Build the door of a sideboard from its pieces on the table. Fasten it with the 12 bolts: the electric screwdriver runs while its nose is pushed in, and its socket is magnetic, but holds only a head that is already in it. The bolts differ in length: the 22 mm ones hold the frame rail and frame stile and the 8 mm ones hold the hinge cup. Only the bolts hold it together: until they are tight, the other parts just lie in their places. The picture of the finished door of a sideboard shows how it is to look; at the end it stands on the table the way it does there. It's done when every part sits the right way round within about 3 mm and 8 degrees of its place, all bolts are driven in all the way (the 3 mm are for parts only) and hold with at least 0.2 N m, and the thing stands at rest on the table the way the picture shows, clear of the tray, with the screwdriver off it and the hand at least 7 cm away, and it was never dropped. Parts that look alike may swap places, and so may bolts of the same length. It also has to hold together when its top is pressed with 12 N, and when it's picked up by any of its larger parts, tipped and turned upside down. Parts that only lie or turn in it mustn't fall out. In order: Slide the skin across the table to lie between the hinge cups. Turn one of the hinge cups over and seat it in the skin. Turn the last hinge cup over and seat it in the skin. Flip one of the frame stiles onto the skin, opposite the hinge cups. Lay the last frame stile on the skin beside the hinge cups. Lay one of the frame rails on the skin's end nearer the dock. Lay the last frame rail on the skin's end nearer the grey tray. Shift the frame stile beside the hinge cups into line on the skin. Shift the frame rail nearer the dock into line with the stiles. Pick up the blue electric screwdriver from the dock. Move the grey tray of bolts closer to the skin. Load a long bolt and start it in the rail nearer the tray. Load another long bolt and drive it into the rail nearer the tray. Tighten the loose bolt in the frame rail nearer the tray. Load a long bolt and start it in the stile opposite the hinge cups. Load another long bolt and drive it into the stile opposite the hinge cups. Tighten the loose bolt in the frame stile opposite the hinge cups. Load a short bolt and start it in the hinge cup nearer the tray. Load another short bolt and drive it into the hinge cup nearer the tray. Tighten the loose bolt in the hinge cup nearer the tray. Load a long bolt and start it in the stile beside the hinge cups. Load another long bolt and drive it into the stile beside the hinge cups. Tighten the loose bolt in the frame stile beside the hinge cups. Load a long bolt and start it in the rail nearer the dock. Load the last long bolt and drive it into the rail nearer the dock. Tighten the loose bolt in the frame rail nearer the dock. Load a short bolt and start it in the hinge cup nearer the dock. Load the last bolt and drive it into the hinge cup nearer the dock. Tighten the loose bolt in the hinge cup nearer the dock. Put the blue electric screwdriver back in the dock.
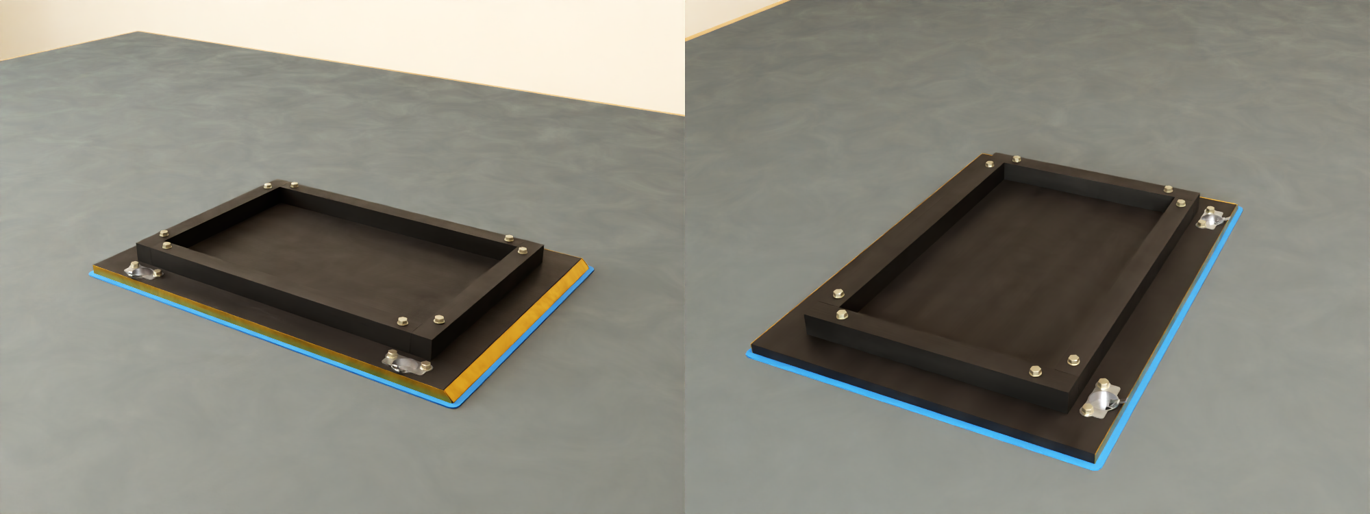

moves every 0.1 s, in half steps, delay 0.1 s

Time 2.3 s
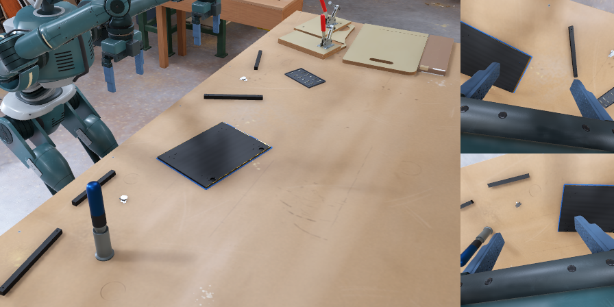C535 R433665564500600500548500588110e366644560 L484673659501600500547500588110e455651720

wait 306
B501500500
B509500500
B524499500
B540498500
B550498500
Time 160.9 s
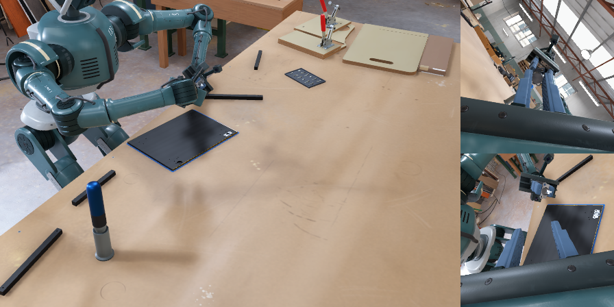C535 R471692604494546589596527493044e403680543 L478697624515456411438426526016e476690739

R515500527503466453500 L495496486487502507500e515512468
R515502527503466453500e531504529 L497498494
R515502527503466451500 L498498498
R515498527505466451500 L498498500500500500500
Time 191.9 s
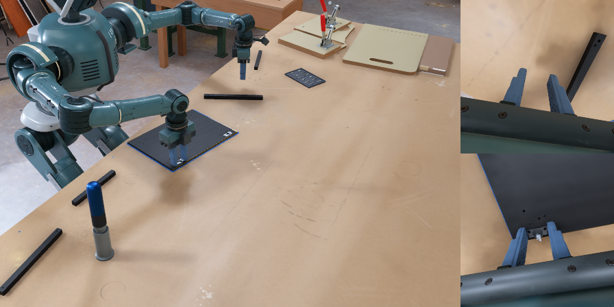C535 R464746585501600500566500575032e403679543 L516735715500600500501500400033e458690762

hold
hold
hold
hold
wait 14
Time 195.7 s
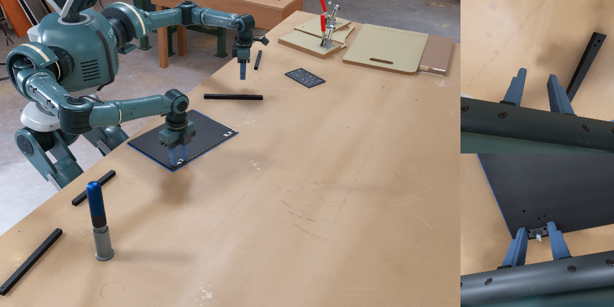C535 R464746585501600500566500575033e403679543 L516735715500600500501500400033e458690762

hold
hold
hold
hold
hold
R500500500
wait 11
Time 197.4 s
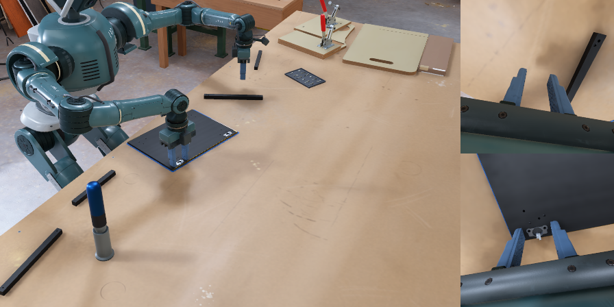C535 R464746585501600500566500575042e403679543 L516735714500600500501500400033e458690762

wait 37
L502500498
R500496500 L503498488
R500490500 L505498473
R500480500 L511502453
R500472500 L516508436
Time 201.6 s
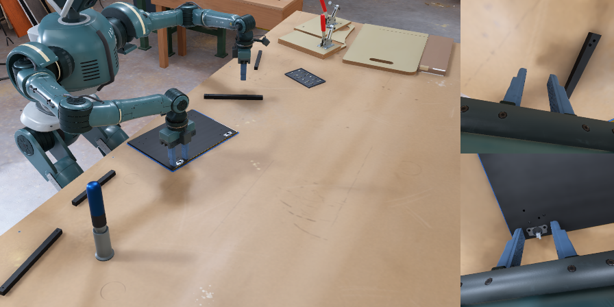C535 R464745585500600500566500575042e403678543 L517735710500600500501500400033e462693758

R500470500 L517518430
R500472498 L515528434
R500478498 L511536449
R500486500 L507540467500502500500
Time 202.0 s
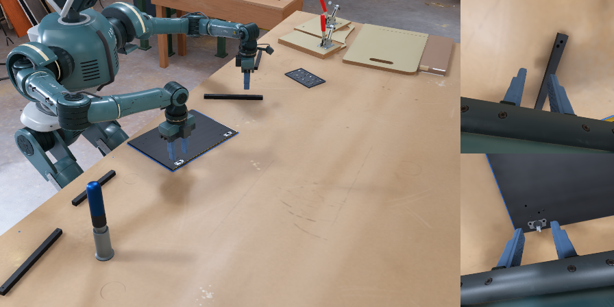C535 R464738585501600500566500575042e402676542 L520740696500600500501500400033e469700748

L503536486
L501528494
L500518498
L500510500
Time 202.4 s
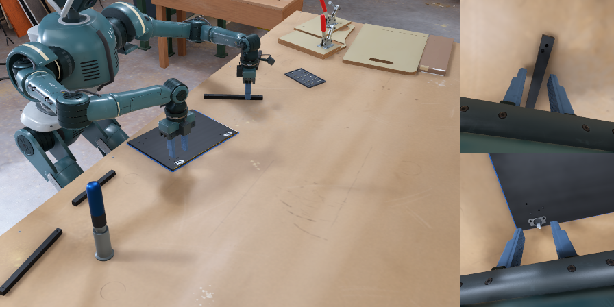C535 R464737585501600500566500575042e402675542 L520747693500600500500500400033e469702747

hold
hold
L500500500
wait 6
L500500500500500500466
hold
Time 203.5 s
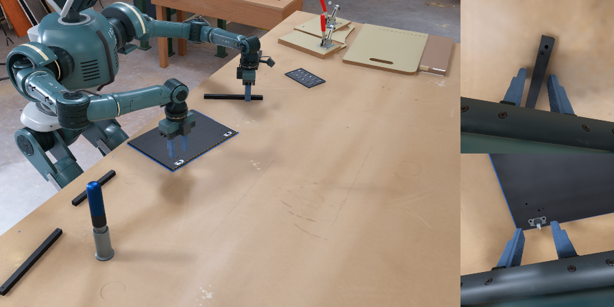C535 R464737585500600500566500575042e402675542 L520748693500600500500500400033e469702747

hold
hold
hold
hold
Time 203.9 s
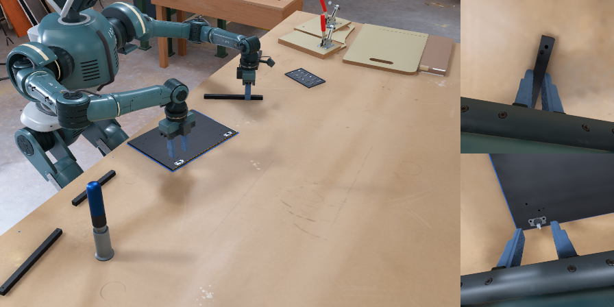C535 R464737585501600500566500575042e402675542 L520748693500600500500500400014e469702747

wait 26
R500498500500500500503
R500494504504502500500 L500494500
R501488508506504497500 L500484500
R499480512509506493495 L498468498498502500500
R500468518515506490500 L492458497496504500500
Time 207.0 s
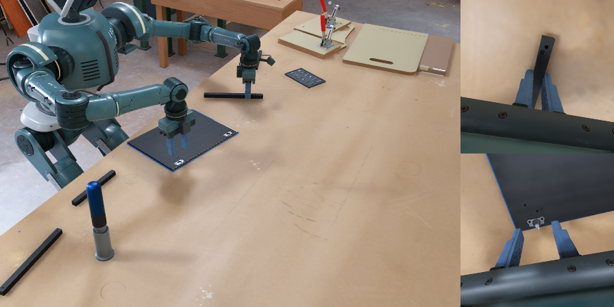C535 R464735586503600504568495573044e401675541 L520744693500600500499500400014e469701747

R500460522519508490500 L475452491490510503500
R500456524523510490500 L456450484483518508500
R501452526523512488500 L436454480475528511500
R499452526523512488500 L419460476469536513500
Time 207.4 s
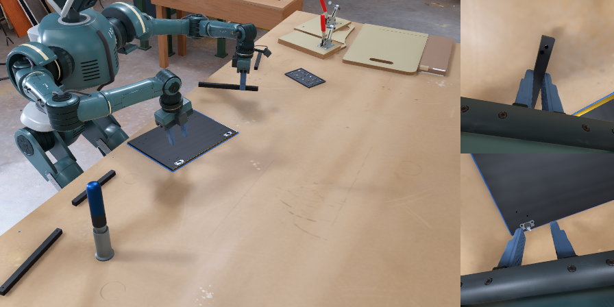C535 R464726591512598519572479566040e396674538 L511734690495599488487488402014e467698752

R499452526523512488500 L409460471463540516500
R501454526523512488500 L404458470462540518500
R501456526523510488500 L404458468462540518500
R500458524523510488500e476498486 L406460467462540518500
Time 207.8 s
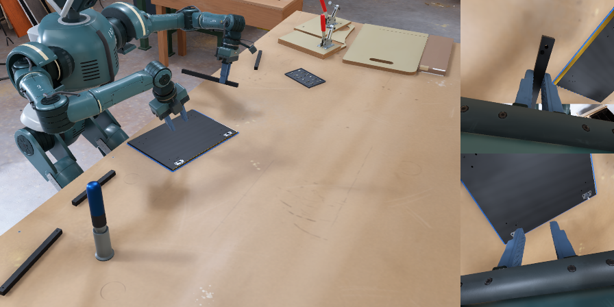C535 R464715597523591533574461555040e391675535 L491725684477591467462460416014e460693760

R502460524525512487500 L413460459460536520500e482490516
R501462526525512487500 L424460449458528522500
R501466526523512488500 L437462434457520529500
R501464526523512488500 L448460423455514533500
